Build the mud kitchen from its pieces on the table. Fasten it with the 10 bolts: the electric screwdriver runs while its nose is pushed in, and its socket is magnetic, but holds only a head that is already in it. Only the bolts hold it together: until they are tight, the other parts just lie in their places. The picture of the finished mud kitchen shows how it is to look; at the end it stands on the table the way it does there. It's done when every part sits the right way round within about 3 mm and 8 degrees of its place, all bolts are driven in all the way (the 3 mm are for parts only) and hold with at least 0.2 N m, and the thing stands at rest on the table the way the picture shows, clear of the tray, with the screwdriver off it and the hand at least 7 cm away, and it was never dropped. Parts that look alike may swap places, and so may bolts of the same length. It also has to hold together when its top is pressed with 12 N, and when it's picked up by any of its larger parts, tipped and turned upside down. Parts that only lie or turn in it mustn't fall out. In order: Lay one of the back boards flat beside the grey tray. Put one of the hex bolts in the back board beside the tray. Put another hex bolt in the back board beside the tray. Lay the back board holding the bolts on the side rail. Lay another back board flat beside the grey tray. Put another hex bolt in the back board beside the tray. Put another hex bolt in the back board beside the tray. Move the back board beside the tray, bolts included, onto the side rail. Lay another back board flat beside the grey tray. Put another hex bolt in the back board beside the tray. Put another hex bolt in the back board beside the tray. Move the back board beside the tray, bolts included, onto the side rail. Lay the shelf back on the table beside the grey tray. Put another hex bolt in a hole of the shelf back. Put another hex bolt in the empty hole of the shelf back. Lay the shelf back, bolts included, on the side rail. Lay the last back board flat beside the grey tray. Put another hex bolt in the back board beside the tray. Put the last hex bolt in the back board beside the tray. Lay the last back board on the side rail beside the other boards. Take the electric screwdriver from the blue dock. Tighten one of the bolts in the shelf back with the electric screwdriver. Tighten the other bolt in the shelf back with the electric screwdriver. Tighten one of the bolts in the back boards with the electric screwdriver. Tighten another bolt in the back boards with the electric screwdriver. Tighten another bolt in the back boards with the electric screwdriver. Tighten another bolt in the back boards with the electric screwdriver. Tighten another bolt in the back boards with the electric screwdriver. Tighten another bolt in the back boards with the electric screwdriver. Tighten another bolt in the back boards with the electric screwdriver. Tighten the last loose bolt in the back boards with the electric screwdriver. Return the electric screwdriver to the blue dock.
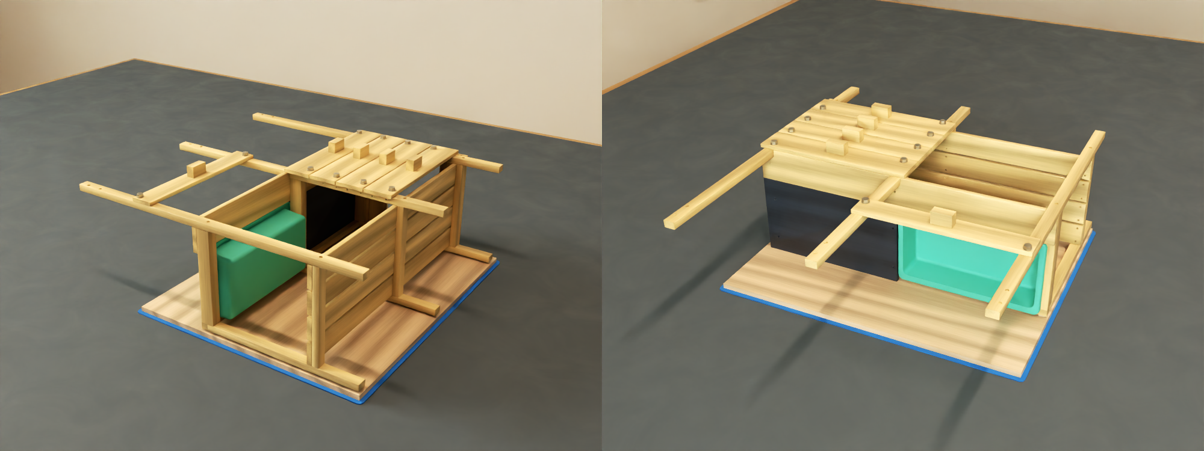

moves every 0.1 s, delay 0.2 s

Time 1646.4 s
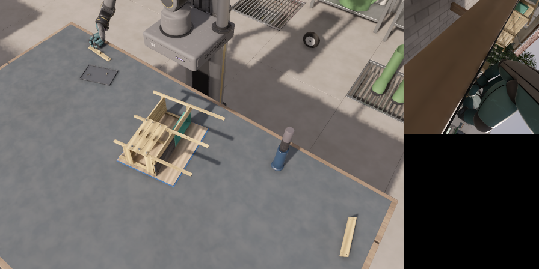C553 R365780591427535441563500422000t515531590i516549592m505537556e419698612

Rt500496500i499504500m500500504
Ri500501500m500500504
R500499500499500501500m500500503
R501497501498500502500
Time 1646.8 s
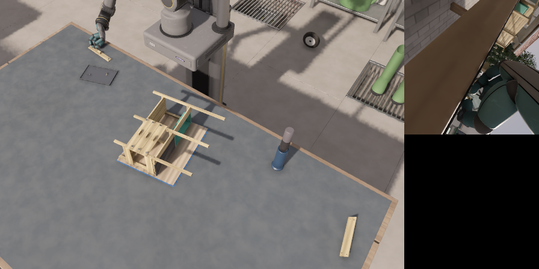C553 R365780591427535441563500422004t515528590i515553592m505537558e419698612

R502495502497500503500
R503494502497500504500
R503493502m500500501
R501490501503500496500
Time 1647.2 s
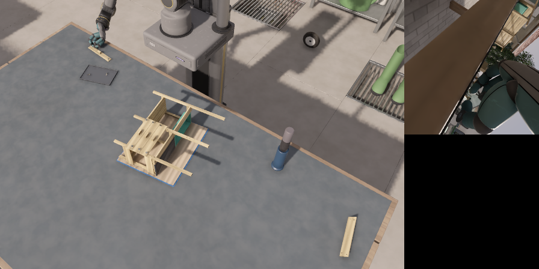C553 R365779591426532441563500422006t515526590i515553592m505537562e419698613

R498487499508500489500
R497485497512500485500
R497485497512500484500e497467484
R498485497512500484500
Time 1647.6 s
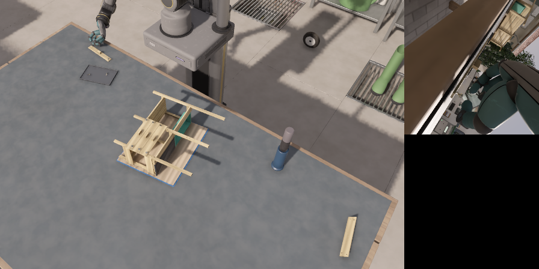C553 R366776592427536442562499422006t515526590i515553592m506536562e419693612

R498485497512500484500
R498485497512500484500
R498486497511500486500
R498491498507500491500
